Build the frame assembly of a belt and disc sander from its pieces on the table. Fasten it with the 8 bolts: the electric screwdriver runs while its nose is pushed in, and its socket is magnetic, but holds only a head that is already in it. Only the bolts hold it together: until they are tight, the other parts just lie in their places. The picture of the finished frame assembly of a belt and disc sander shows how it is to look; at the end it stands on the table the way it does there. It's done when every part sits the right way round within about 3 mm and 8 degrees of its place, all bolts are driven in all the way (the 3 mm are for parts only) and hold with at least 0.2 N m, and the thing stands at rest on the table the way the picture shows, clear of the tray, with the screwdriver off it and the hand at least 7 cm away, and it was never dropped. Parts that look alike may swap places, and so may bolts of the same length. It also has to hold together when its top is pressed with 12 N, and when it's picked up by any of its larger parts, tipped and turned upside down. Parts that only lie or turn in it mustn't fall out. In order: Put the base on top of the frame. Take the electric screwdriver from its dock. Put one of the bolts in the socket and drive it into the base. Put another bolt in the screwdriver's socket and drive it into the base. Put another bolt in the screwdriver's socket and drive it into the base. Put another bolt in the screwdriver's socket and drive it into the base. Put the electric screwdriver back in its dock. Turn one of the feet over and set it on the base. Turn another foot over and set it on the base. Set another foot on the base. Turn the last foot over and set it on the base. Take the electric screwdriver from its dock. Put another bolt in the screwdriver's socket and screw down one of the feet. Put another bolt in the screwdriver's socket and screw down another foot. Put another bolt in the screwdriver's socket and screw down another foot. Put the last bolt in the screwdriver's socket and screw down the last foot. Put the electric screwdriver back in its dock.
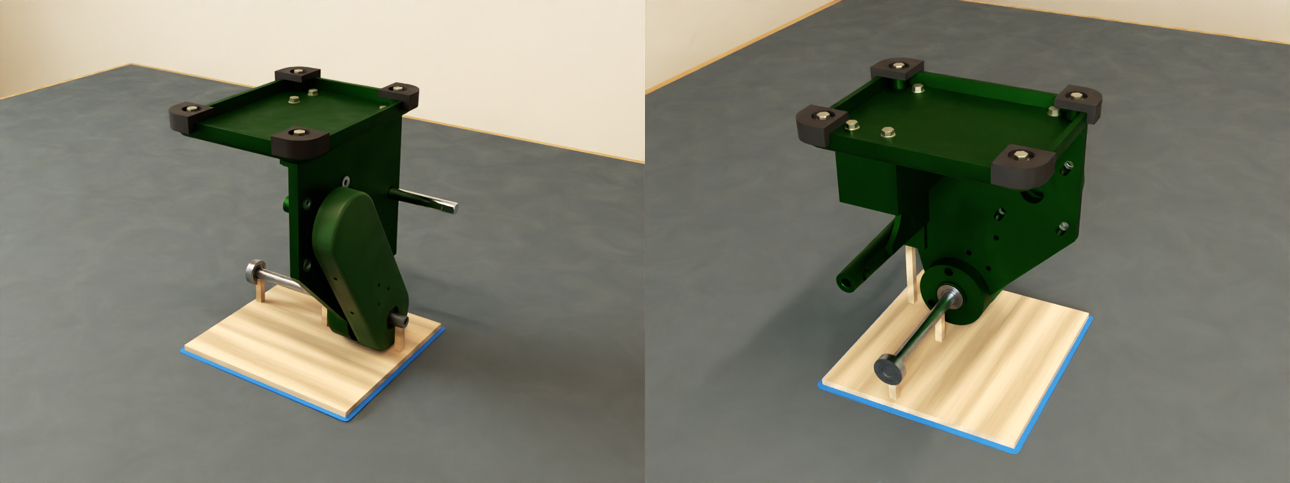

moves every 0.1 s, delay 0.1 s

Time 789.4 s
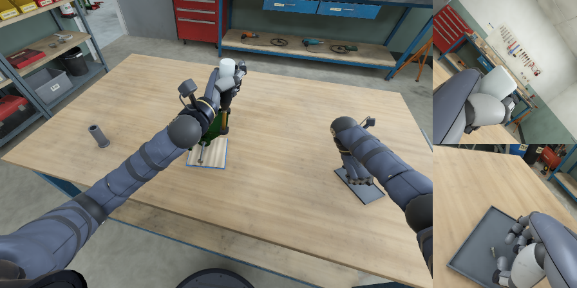C550 R625653341522597510543500410011t517528606i518566607m506544574r490540566l479539560e605591281 L520563362595492531531515406000t537435602i519466573m505467572r492472569l479472568e421613293 E507550

Lt496490494
hold
hold
hold
hold
hold
Lt497490493r499486481
Ll499487478
hold
hold
hold
hold
Lt497491494
Lr498486482
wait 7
Lt497491495
hold
hold
hold
hold
hold
Lr499486482
hold
Li502490481
hold
hold
R500500500
R502502501 Ll498487478
R503505502
R505508503500501500500 Lt497491494
R506510503
R504510502 Lr498486482
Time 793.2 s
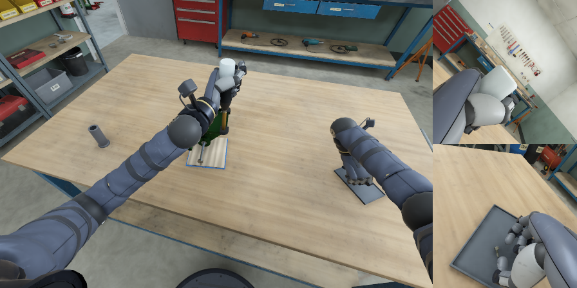C550 R626655341521597510543500410011t517528606i518566607m506544574r490540566l479539560e604591283 L520563362595492531531516406000t537435602i519466573m505467572r492472569l479472568e421613293 E507550

R502508501
R501505500
R500503499
hold
Ll499487478
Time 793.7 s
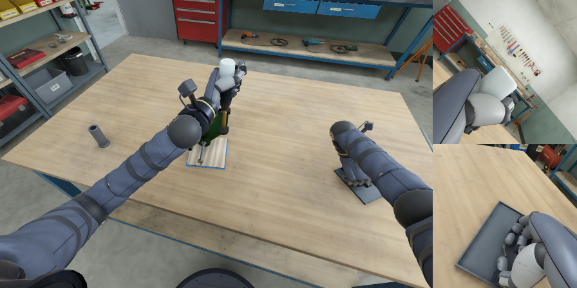C550 R628659342522597510542500409011t518528606i518566607m506544574r490540566l479539560e602592284 L520563362595492531531515406000t537435602i519466573m505467572r491472569l479472568e421613293 E507550

Rt500505500i500496500
hold
Ri500496500
Ri500495500
hold
Rt500501500i501495500
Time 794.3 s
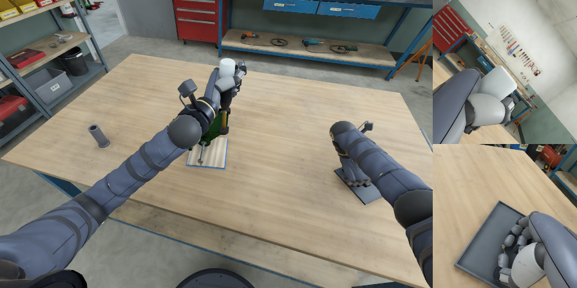C550 R628659342522597510542500409004t518533606i518562608m506543574r490540566l479539560e602592284 L520563362595492531531515406000t537435602i519466573m505467572r491472569l479472568e422613293 E507550

Rt500502500i501495500
Rt500503500i501495500
Ri500495500 Lr499486482
Rt499503500i500495500
hold
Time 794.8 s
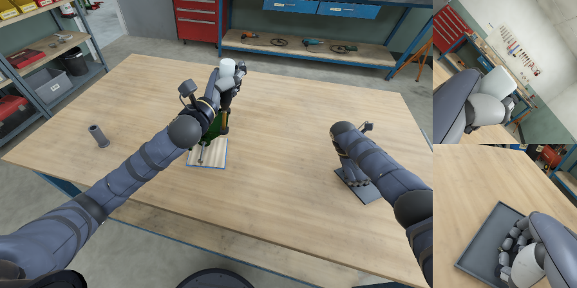C550 R628659342522597510542500409000t518536606i519554608m506543574r490540566l479539560e602592284 L520563362595492530531516406000t537435602i519466573m505467572r491472569l479472568e422613293 E507550

Rt499503500 Li502490480
R500500500t500500499i500499499 Lt498491494
R500498500t501502499i501497498m500500498r500500499l500501498
R500496500m500500497r500500497l500500498
R500492500t501504499i501495498m500500497l500500497
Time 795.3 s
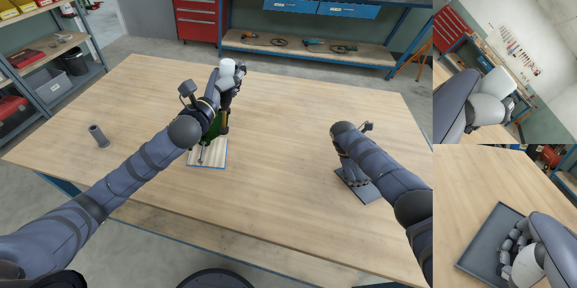C550 R628659342522597510542500409000t517537606i519552608m506543574r490540566l479539559e602592284 L520563362595492531531515406000t537435602i519466573m505467572r492472569l479472568e421613293 E507550

R500488500t500504498m500500497r500500497l500500497e507494499
R500487500t501505498i501494497m500500497r500500497
R500489500t501507497i501494496m500500497l501501498 Lt497491495
R500494500i501493495m500500497r500500497l501501498
Rt501508496i501492495m500500497l501501498 Lr498486482
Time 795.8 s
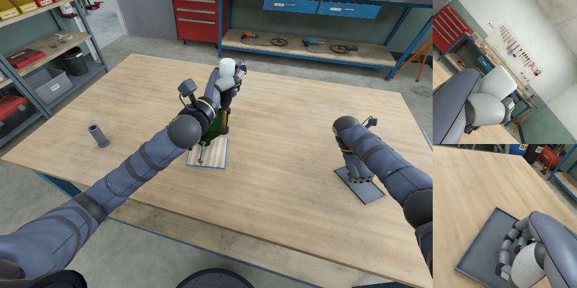C550 R628653342522597510542500409000t518537606i520551608m506544569r490540561l479539555e605590283 L520563362595492530531516406000t537435602i519466573m505467572r492472569l479472568e421612293 E507550

Rm500500497r500501497l500500498
Rm500500497l500500498
Rm500501498r500501498l500501498
Rm500501498r500501498
Rl500501499
Rm500501499r500501499
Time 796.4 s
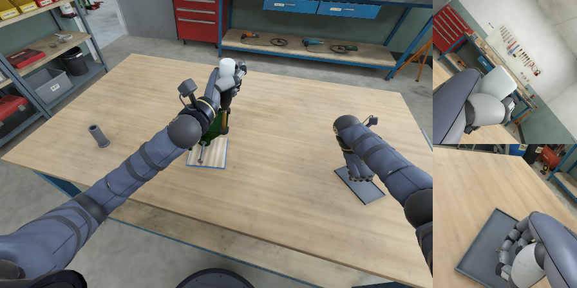C550 R628652342522597510542500409000t518538606i519551608m506545563r490542556l479541551e605590283 L520563362595492530531515406000t537435602i519466573m505467572r491472569l479472568e421612293 E507550

Rr500501499
hold
Ll498487478
Lt496491494
hold
Ll499487478
Lt497491494
hold
hold
hold
Lr499486483
Li503490481
hold
hold
hold
hold
Ll498487478
hold
Lr498486482
hold
Lt497491495
hold
hold
Li502490480
Ll499487478
hold
hold
hold
Lt497491494
hold
hold
Lr499486482
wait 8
Lr498486482
hold
hold
hold
hold
hold
hold
R495496499503498501500t502513492i503488491 L500499500
R489491498506493504500t502515491i503486490 L500497500l498487478
R485490496509489506500 L500493499500500500500
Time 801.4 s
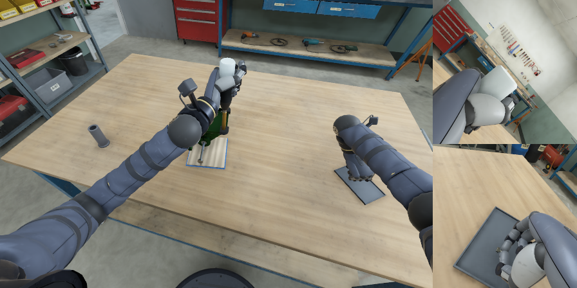C550 R625651342519597515547505412000t518538606i519551608m506545563r490543556l478541551e608590279 L520563362595492531531515406000t537435602i519466573m505467572r491472569l479472568e422612293 E507550

R482492496510488507500 L500488498
R480494496511487508500 L501481498
R479495496511486508500 L501478499500501501500e498485517
R480496497511486508500 L506477490500506501500r499486482
R480496497511487508500e515496478 L514479478500512501500
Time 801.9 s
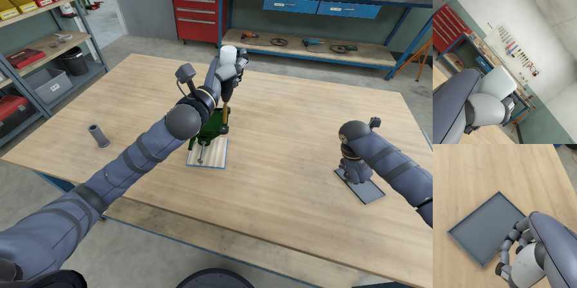C550 R615647341501594535563527427000t518538606i519551608m506545563r490543556l478541551e617591268 L520554361595492529530515406000t537435602i519466573m505467572r491472569l479472568e422609298 E507550

R480495497511487508500 L520483469500516500500
R480496497510486508500 L523488465499517501500l499487478
R481497498510486508500 L524493463500518501500e494482513
R481497498511487509500 L523495464500518501500
R480496498511486508500 L521498467500516501500t498491494
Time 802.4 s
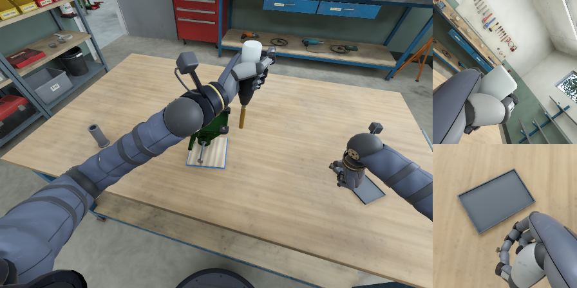C550 R603645340476583550573550453000t518538606i519551608m506545563r490543556l478541551e624589256 L533547342600491498500515401000t537435602i519466573m505467572r491472569l479472568e419600305 E507550

R481496498511486508500 L519500471500515501500
R481496498511487508500 L513500481500510501500
R480496498511487508500 L505499493
R480495499511486508500
R481495499512486508500 L499500500
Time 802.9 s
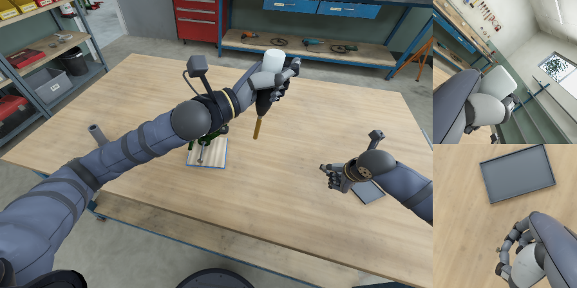C550 R589642340448564557572569488000t518538606i519551608m506545563r490543556l478541551e629586243 L540547331598491481482515403000t537435602i519466573m505467572r491472569l479472568e420597308 E507550

R480496498512487508500 Lt497491495r498486482
R480495498511487508500
R481495499511486507500
R481495499511486507500e503493494
R481495499511487508500
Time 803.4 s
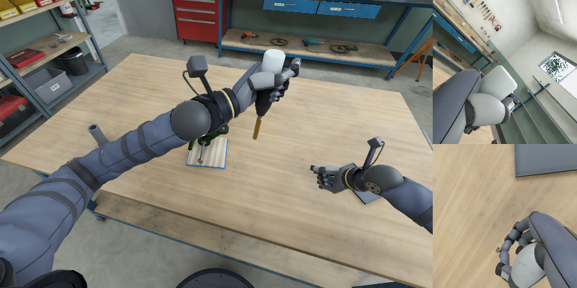C550 R577639339426543552560577521000t518538606i519551608m506545563r490543556l478541551e631583237 L539548331598492481482515403000t537435602i519466573m505467572r491472569l479472568e420597308 E507550

R482494500511487508500
R481495499510486508500 L500499499
R481493500511486508500
R481493501511486508500
R480493500511486508500
